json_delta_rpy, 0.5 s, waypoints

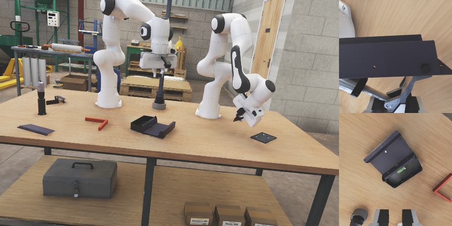R 483 -8 323, -2 3 -100, 50 -86 -4, 16. L 360 493 105, -51 -28 -81, 64 50 -58, 27. Camera 1781 46 527, -95 2 -30, -1 99 10

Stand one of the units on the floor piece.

{"right": {"position": {"x": 0.0, "y": 0.0, "z": -0.1}}, "left": {"position": {"x": 64.8, "y": -136.9, "z": 26.8}, "rotation": {"roll": -25.9, "pitch": -1.2, "yaw": -20.7}, "grip": 0.00}}
